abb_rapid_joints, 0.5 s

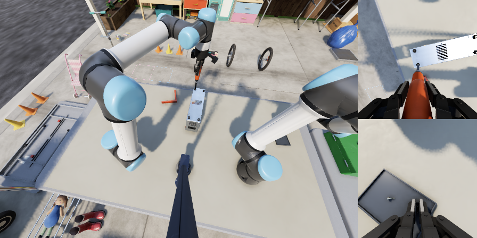R joints -53 18 116 109 91 -3, 402 -655 31, -29 34 -90, 76 65 0, 6. L joints 28 18 70 89 90 -77, 548 2 338, 0 -1 -100, -96 27 -1, 42. Camera -95 12 846, 48 9 -87, 18 -98 0
T_ROB_R: MoveAbsJ [-52.5,18.4,116.4,108.8,91.3,-2.9], vmax, fine, tool0;
T_ROB_R: g_MoveTo 6.4;
T_ROB_L: MoveAbsJ [28.3,18.2,70.3,89.3,89.5,-77.5], vmax, fine, tool0;
T_ROB_L: g_MoveTo 42.0;

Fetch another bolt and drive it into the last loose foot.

T_ROB_R: MoveAbsJ [-50.2,17.7,116.0,108.7,95.0,-10.9], vmax, fine, tool0;
T_ROB_R: g_MoveTo 5.6;
T_ROB_L: MoveAbsJ [28.4,18.2,70.2,89.2,89.5,-77.5], vmax, fine, tool0;
T_ROB_L: g_MoveTo 32.6;
